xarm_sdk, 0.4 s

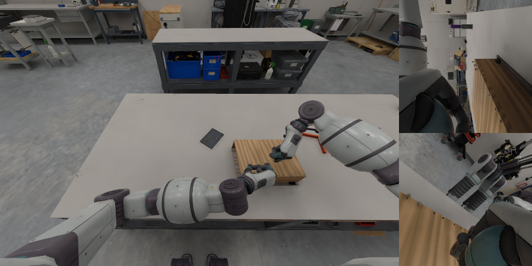R 515 -350 131, 16 38 -91, -91 41 1, 0, tips 47 78 127, 30 52 80, 7 50 80. L 455 -265 142, 83 -19 -52, 10 98 -18, 0, tips 24 -50 133, 28 -66 135, 9 -55 85. Base. Head 0 50. Camera 176 0 709, 64 0 -77, 0 -100 0
right.set_servo_cartesian([515.0, -349.9, 130.6, 179.2, 24.1, -114.3])
right.set_gripper_position(0)
right.move_thumb(46.8, 78.4, 127.0)
right.move_index(30.2, 52.1, 80.2)
right.move_middle(7.2, 49.9, 80.1)
left.set_servo_cartesian([454.8, -265.0, 141.7, -160.7, 56.2, -169.7])
left.set_gripper_position(0)
left.move_thumb(23.9, -49.8, 133.0)
left.move_index(27.7, -66.0, 135.0)
left.move_middle(9.0, -54.7, 85.0)
base.move(0.0, 0.0, 0.0)
head.move(0.0, 50.1)

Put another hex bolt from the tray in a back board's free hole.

right.set_servo_cartesian([514.8, -349.9, 129.8, 179.2, 24.1, -114.3])
right.move_thumb(46.6, 79.5, 126.4)
right.move_index(30.1, 51.7, 79.7)
right.move_middle(7.2, 49.8, 80.5)
left.set_servo_cartesian([426.1, -324.8, 145.2, -165.1, 66.9, -187.9])
left.move_thumb(24.0, -50.7, 132.6)
left.move_index(27.6, -64.4, 134.1)
left.move_middle(9.0, -54.7, 84.3)
